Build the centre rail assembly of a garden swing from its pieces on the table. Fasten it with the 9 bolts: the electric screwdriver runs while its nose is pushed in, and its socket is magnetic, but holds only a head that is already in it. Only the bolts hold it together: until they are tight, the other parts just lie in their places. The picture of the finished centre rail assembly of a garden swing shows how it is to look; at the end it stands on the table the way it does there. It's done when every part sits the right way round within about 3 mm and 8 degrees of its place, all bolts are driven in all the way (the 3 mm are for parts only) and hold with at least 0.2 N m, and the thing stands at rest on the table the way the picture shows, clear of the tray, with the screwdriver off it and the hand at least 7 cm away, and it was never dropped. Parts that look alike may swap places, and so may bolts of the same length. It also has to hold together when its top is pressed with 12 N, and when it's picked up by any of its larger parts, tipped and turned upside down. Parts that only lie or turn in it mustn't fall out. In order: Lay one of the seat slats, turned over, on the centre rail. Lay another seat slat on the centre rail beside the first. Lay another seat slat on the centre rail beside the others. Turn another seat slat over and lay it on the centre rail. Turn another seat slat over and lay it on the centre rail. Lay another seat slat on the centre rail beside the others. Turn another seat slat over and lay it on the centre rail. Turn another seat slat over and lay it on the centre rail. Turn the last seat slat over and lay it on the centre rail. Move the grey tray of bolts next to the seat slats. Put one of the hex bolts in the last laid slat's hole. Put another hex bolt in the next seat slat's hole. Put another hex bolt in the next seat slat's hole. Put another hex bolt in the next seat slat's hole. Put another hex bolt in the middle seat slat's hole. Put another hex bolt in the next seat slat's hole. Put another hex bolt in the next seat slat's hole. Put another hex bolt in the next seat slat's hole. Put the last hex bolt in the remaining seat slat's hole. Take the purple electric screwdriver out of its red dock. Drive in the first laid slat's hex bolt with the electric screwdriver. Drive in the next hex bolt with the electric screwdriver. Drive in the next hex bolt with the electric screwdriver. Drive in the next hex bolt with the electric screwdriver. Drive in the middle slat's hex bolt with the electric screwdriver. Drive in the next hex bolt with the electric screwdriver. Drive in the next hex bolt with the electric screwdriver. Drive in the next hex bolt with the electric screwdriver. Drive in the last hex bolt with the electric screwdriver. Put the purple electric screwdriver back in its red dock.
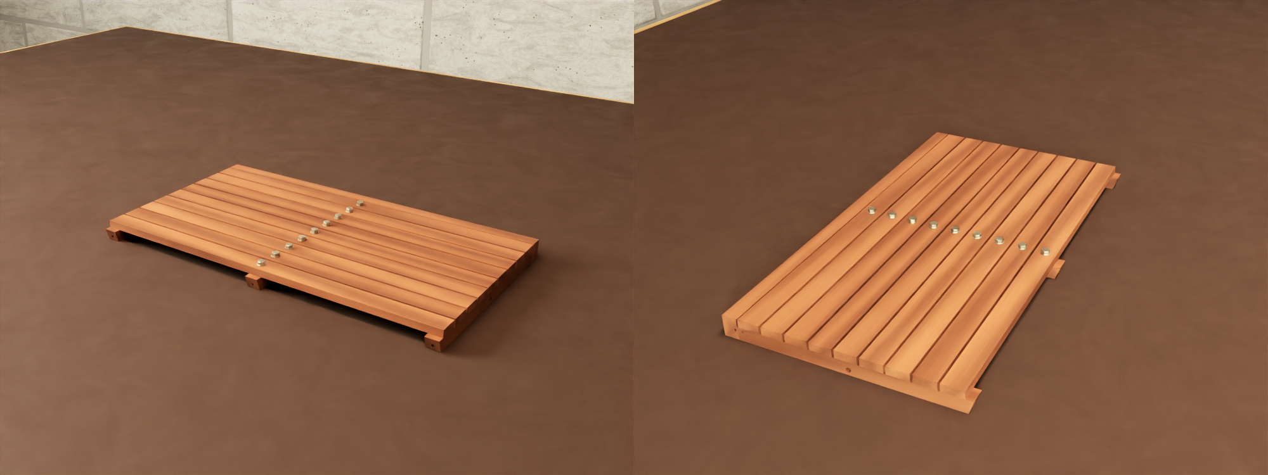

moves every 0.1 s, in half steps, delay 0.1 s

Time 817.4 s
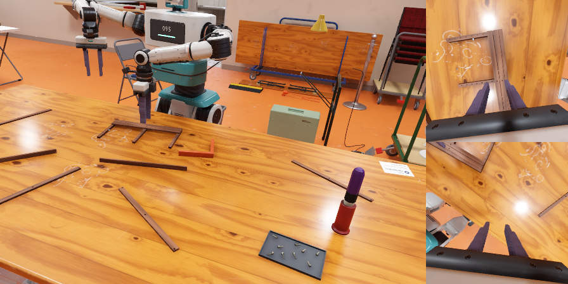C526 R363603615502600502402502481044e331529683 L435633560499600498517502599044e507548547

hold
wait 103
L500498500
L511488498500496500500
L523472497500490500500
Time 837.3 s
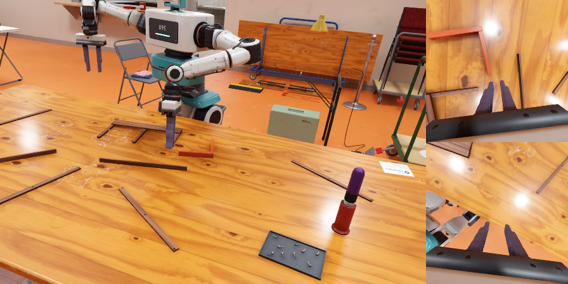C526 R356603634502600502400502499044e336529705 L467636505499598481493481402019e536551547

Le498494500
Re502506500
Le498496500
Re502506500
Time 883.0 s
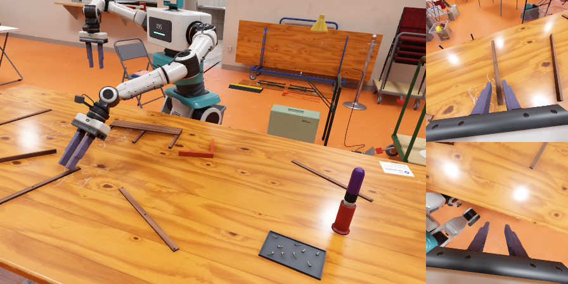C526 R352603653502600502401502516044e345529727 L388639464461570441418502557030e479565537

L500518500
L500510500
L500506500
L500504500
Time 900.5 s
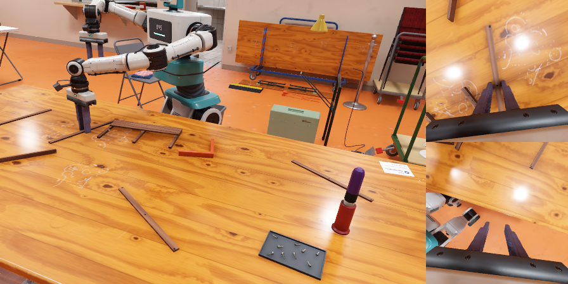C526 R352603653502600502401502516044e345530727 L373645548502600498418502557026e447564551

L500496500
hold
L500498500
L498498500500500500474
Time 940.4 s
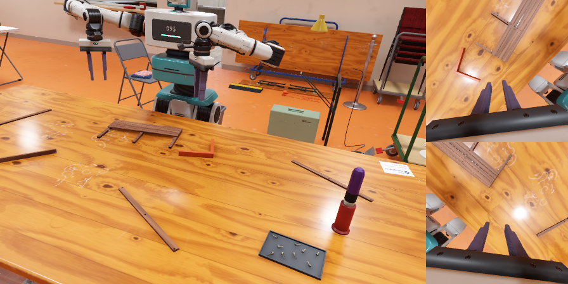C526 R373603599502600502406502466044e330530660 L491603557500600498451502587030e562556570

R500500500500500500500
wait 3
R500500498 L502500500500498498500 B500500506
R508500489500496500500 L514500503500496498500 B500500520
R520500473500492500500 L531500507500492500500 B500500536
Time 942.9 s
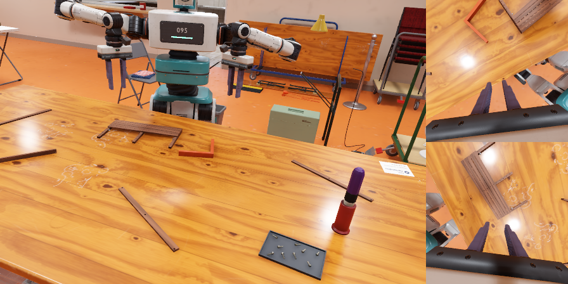C526 R402603571500600503424502435044e340530613 L527603573501600498423502564030e589557610

hold
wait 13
R496500499
R475502493500506500500
R450506486500514500503
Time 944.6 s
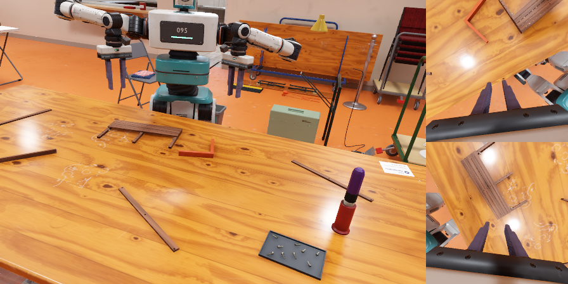C526 R402603571500600503424502435044e340530614 L527603573501600498423502564030e589557610

R431510479500518500500
R419514475500520500500
R410516471500524500500
R406516470500524500497
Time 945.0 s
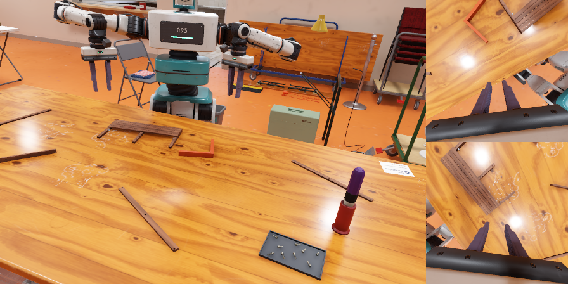C526 R385605565501600503415502447047e335535621 L527603573501600498423502564030e589557610

R407516466500524502500
R407516464500524502500e493506515
R405514468500526502500
R403512474498528502500
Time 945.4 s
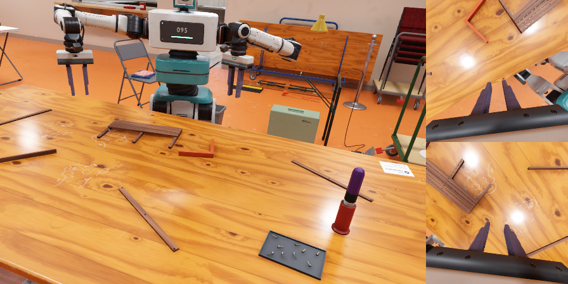C526 R364609558502600503407503464041e332539626 L527603573501600498423502564030e589556610

R403516484500530502500
R404516492500530502500
R403518496500530502500
R401520496498532502503
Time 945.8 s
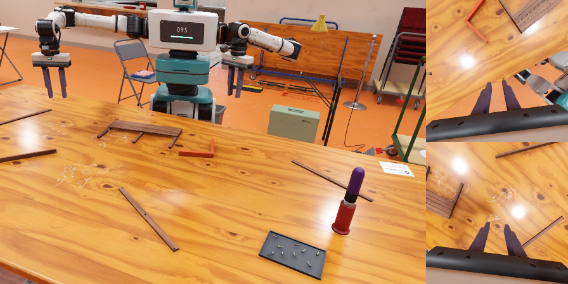C526 R342612555502600502401503486041e331541629 L527604573501600498423502564030e589556610

R402522498500534500500
R405522505500534500500
R409522514500534502500
R412520522500534502503
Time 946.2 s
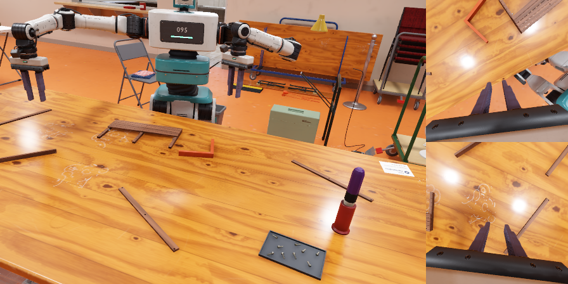C526 R320617556503600502401503512044e331543630 L527604573501600498423502564030e589556610

R416518530500534502496
R423518535500534502500
R433516535500532502500
R443514531500528502506
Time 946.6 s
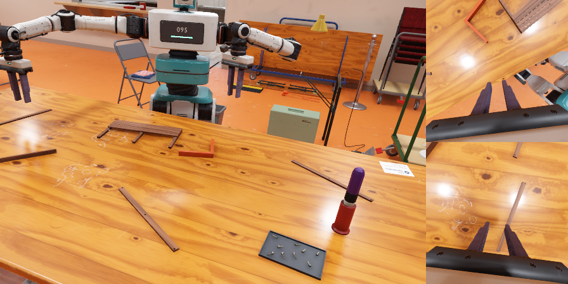C526 R302621563503600501408503538044e330545632 L527603573501600498423502564030e589556610

R458510524500520502500
R474506515500512502500
hold
R498500502
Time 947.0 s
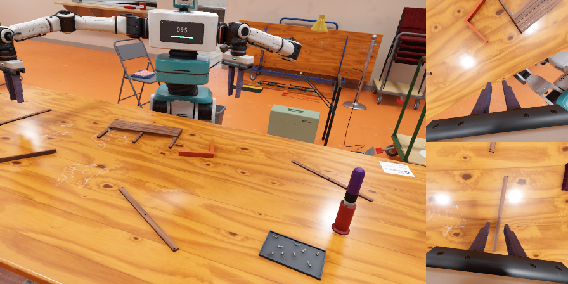C526 R294623568503600500413502550040e329547634 L527603573501600498423502564030e589556610

R500500500500500500500
hold
hold
R500500500
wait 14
R498512500500500500494
R494536499
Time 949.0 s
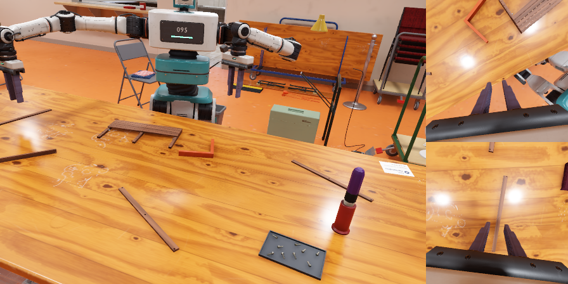C526 R294623568503600500413502550040e329547634 L527603573501600498423502564030e589556610

R493556496500500500487
R491568494
R491566496
R494552499
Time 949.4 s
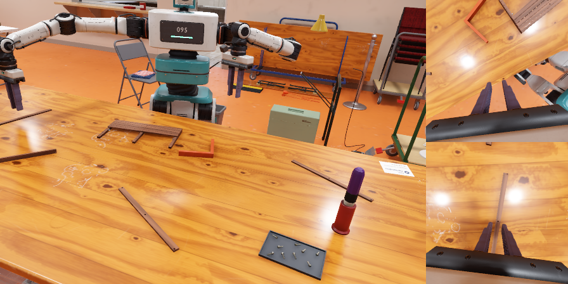C526 R293634567503600500414502550027e330549630 L527603573501600498423502564030e589556610

R498536500
R498522498
R498512500500500500503
R502508500
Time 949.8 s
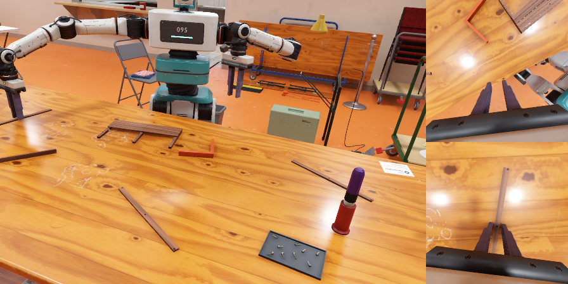C526 R292643567503600500414502550027e332552626 L527603573501600498423502564030e589556610

R502506500
R500504500
R498504502500500500496
hold
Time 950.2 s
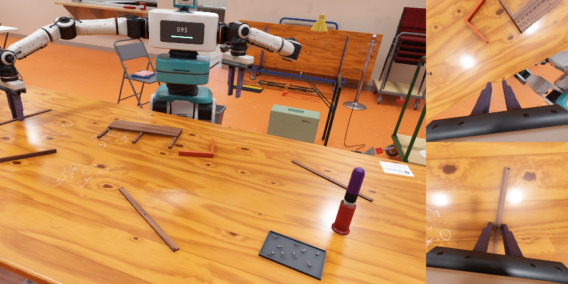C526 R292644567503600500414502550030e332552626 L527603573501600498423502564030e589556610

hold
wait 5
R500504500500500500500
hold
hold
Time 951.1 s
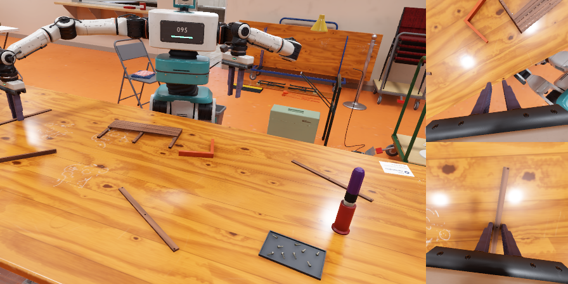C526 R292644567503600500414502550026e332552626 L527603573501600498423502564030e589556610

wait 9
R500502500
R500498500
R500496500
hold
hold
R500498500500500500474
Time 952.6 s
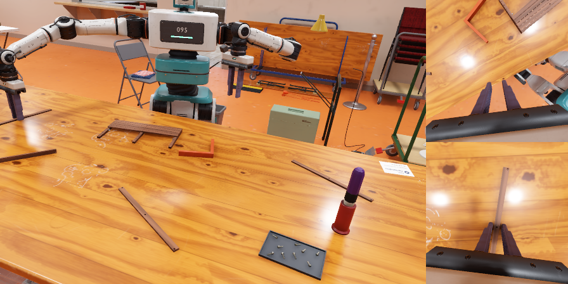C526 R292644567503600500414502550026e332552626 L527603573501600498423502564030e589556610

hold
R500500500
hold
hold
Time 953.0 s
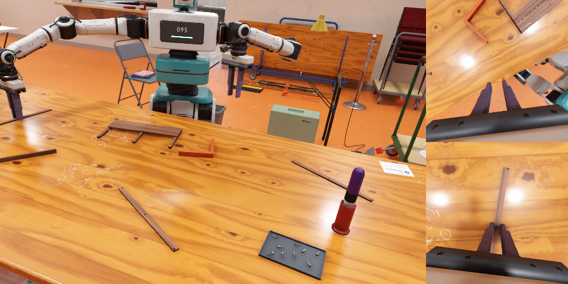C526 R292643567503600500414502550015e332552627 L527603573501600498423502564030e589556610

hold
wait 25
R500490500 L494500499501498504500
R502472500 L486500497500494512500
R506456499500500498500 L478500497500490520500
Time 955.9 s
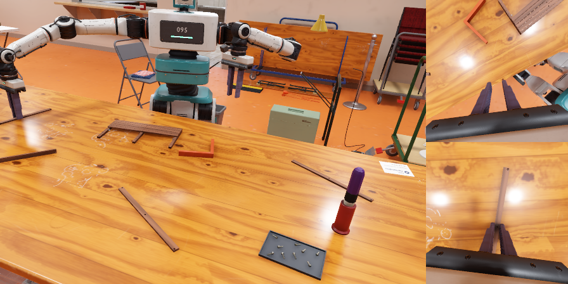C526 R292643567503600500414502550015e331552627 L526603573500600499423501563030e589556610

R515450495501498496500 L470500498503488527500
R533452487500496490500 L466500495502488531503
R555462481499496484500 L464500495503486533500
R574470477501494478500 L462500496503486535500
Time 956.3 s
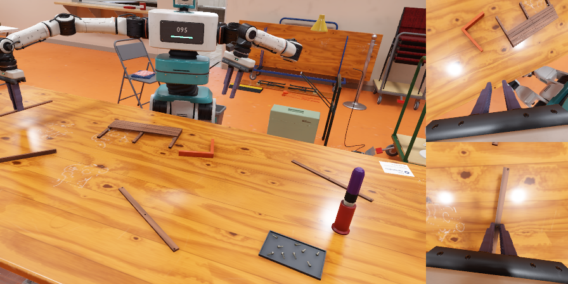C526 R297631565508600500413507549015e331549629 L519603572478598498419483555030e592558615

R590478468499490473500 L462500496505486536497
R601480464498490471500 L464498495505486534495
R605478465498490471500e509494477 L464498495507486534500
R605478467498490469500 L462496496507488534505
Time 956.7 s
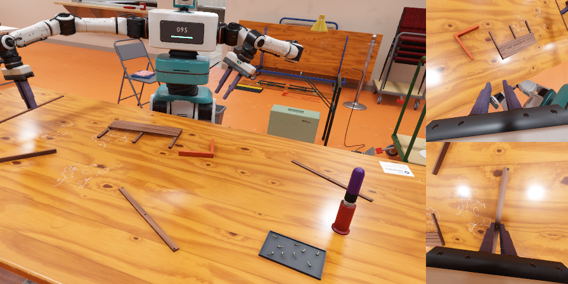C526 R318626558528596501413525543015e332548626 L510603571453588498421459545033e595560622

R605480467496490469500 L464496497507488534500
R604482471496492471500 L464496497509488535500
R605480477494492470500 L464494495509488535500
R606480483494492470500 L464494495510490533500
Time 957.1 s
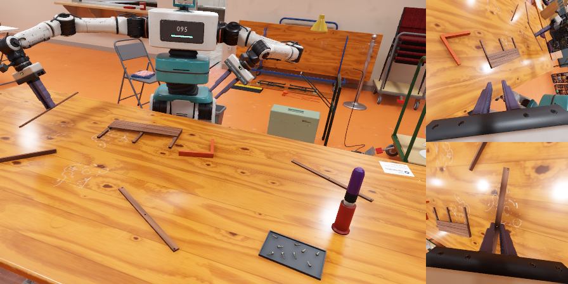C526 R342622551548587501418545536015e333548622 L502601570432573499431436535028e597562627

R604480489494492470500 L464496495512490533500
R605480497494492470500e499502504 L466494497513492535503
R604478499494492470500 L466494497511492535500e499522506
R606478500494494472500e497504504 L466494497512492533500
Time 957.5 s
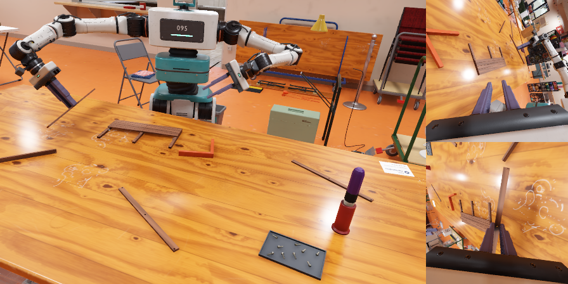C526 R366617549567575501428564528015e333550622 L494599568415553499448418524028e597564630

R606478500494494472500 L466492497513494533500
R606474500492494472500 L468490495513494533495
R608480502492494470500 L468494497515496534500
R608478502492496470500 L470492496513496533500
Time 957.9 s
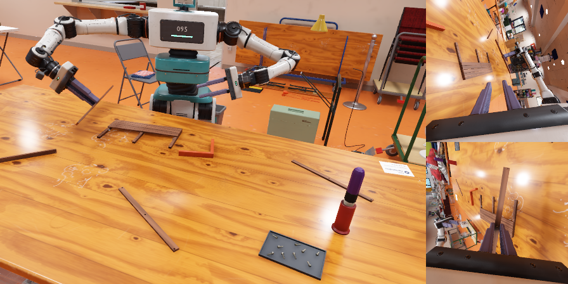C526 R390613550581559502442579521015e333551622 L487598568405530499470405512031e595571630

R603478507492496472500 L470492496514496531505
R599478514491496474500 L464492497513498527500
R598482518491496476500e503510495 L458494495508500522500
R600480521493496476500 L456496497505500513500
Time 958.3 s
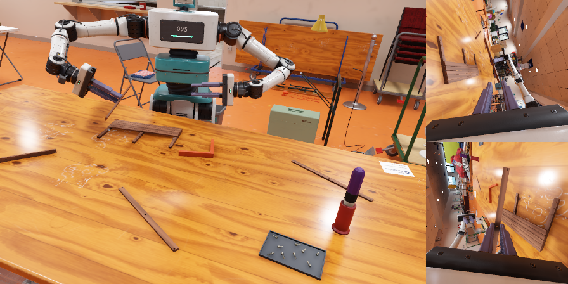C526 R413608552591541502459590514015e334555621 L480595566400507499493400502026e591581629

R601476523493498474500 L455498499505500507500
R601478527491498474500 L461498500
R597480526491498476500 L471502500
R599482527491498476500e514526480 L484502501
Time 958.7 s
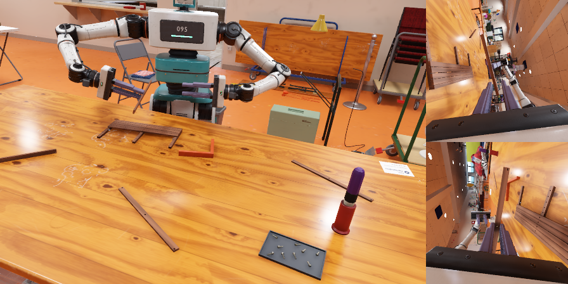C526 R436604558597523502477597508015e336559619 L471595566400502499498400500026e586587625

R599482527491500476500 L494500501
R593482523493500476500
R581482521494500480500
R562486515495500485500
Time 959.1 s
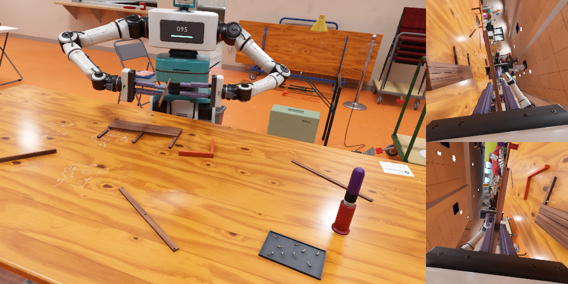C526 R458600563600505502495600502015e340566614 L469595566400502499498400500026e585588624

R543490511496500489500
R523494507497500493500
R507498504
R502498500
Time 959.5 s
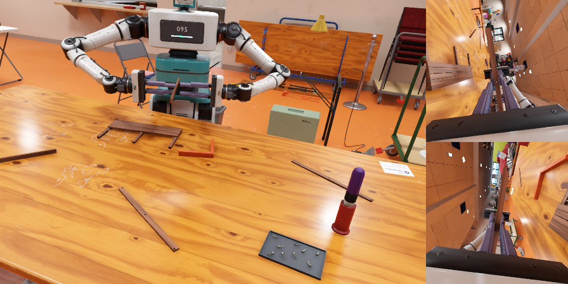C526 R466598565600498502502600499015e344572611 L469595566400502499498400500026e585588624

hold
R500500500
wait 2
R498500500 L498500500 B500500495
R488500500500504500500 L488500500500502500500 B500500481
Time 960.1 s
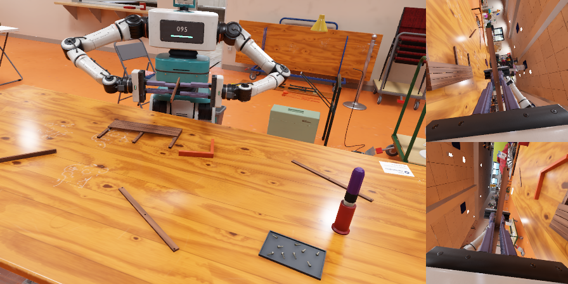C526 R466598565600498502502600499015e344572611 L469595566400502499498400500026e585588624

R471500500500508500500 L471500500500508500500 B500500463
R458500504500512500500 L459500502500512500500 B500500451
R462500504500510498500 L463500502500510500500 B500500451
B500500461
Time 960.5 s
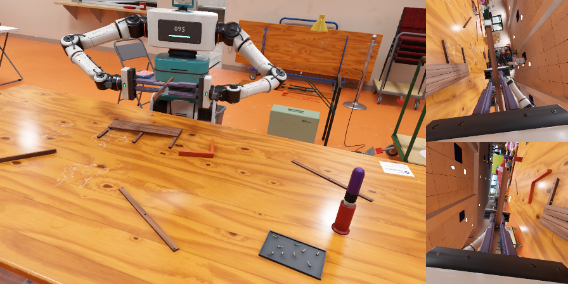C526 R451598566599498486502600499015e336571629 L454595567401502514498400500026e576590608

R511500498500496500500 L511500498500498500500 B500500479
R532500492500490500500e512502462 L532500494500490500500
R541500490500488500500 L540500492500488500500
R532500494500492502500 L532500494500492500500
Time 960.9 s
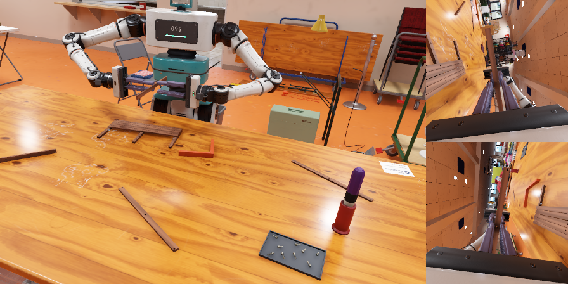C526 R444598568598497480503600499015e334571637 L447595568402502521498400501026e572590600

R515500499 L515498499500496500500
R502500498500500500500
hold
L500502498
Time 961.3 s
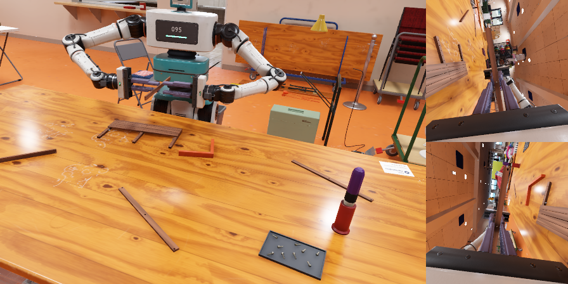C526 R448598567599498484502600499015e336572633 L452595567401502516498400501026e576589604

R502500500 L502500498
hold
R500500500 L500500500
hold
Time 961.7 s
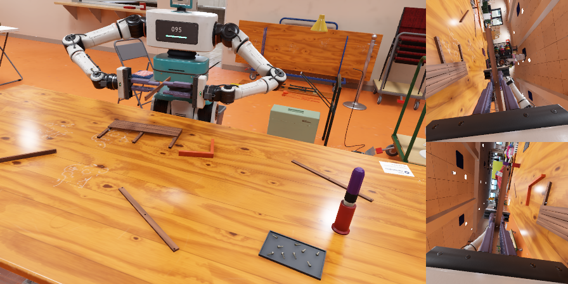C526 R449598567599498484502600499015e336572633 L452595567401502516498400501026e576589604

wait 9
L494500501
L481502502
L477502503
L483500503
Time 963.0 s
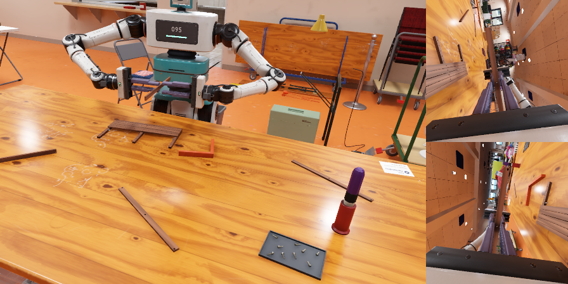C526 R448598567599498484502600499015e336572633 L450595567401502516498400501026e575589603

L487500501
L490500500
L492500500
L492500500
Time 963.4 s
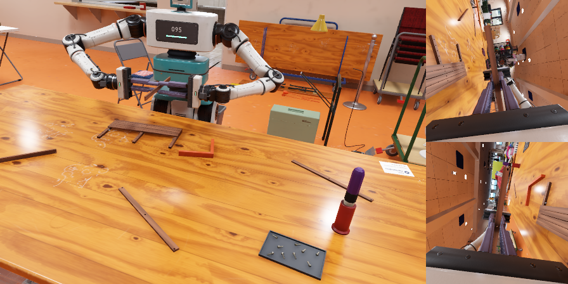C526 R448598567599498484502600499015e336572633 L447595567401502517498400501026e573590602

hold
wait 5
L495500503500500500474
hold
hold
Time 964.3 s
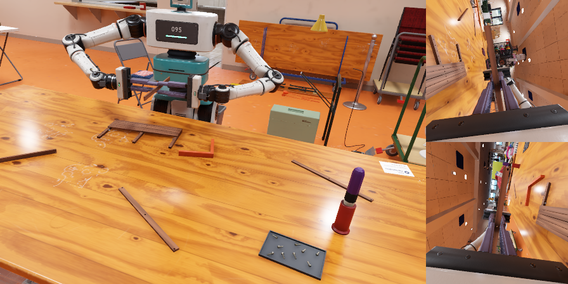C526 R448598566599498484502600499015e336572633 L446595567401502517498400501026e573591602

hold
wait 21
R506498501500500500515
hold
hold
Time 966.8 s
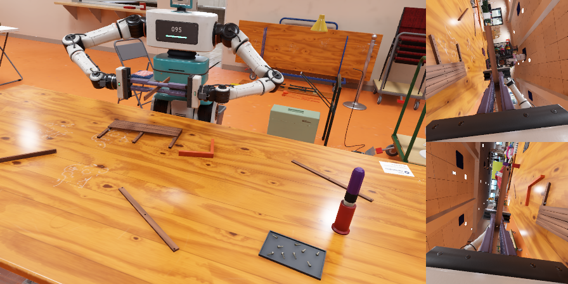C526 R448598567599498484502600499015e335572633 L446595567401502517498400500015e573591602

hold
hold
R506498499 L496502501
hold
R493498503 L504502499498500498500
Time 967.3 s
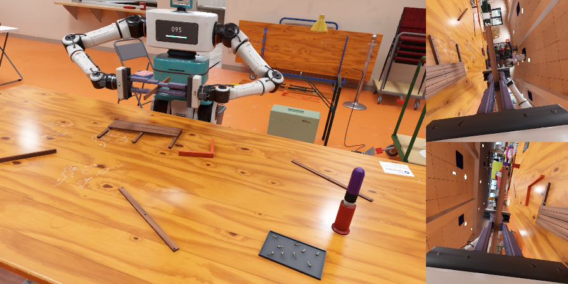C526 R448598567599498484502600499030e335572633 L446595567401502517498400500015e573591602

R474498507 L515502497496500497500
R455500509500500502500 L520498492491500494500
R447502511499500506500 L519498490484500489500
R447504511498500512500 L506500489477502485500
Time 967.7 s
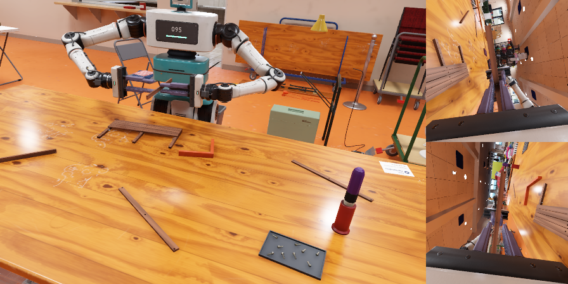C526 R441598568599499484501600499030e334570636 L449595566402507516494400506015e574589602

R453506511496498520500 L492500488473504482500
R461506510494498527500 L486498487472504480500
R467508512493498533500 L486498487470504477500
R467508512491496535500 L486500489470506477500
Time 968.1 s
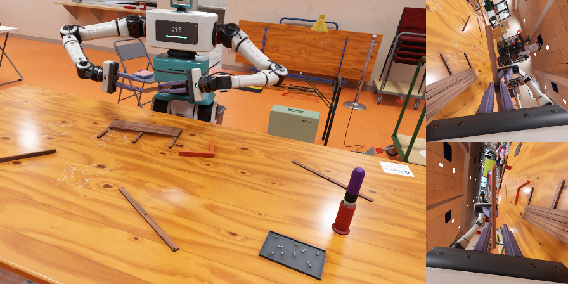C526 R431599570598515484484599495030e330563643 L448596564404524516480406527015e575582597

R467508512491494535500 L486498489472508478500
R465508509492494537500 L486500487472510478500
R465506509492494537500 L486500487472510478500
R465506509495494536500 L486504487472510478500
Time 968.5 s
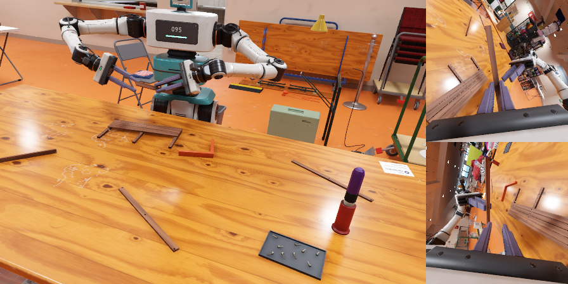C526 R423601573590541486457590487030e327555647 L445596561411544514468419548015e571575589

R467506512495492536500 L486510489472512478500
R465508511495490536500 L486514487474514478500
R465506511495490536500 L486516487476516479500
R467506512495490536500e502474492 L488516487476516479500
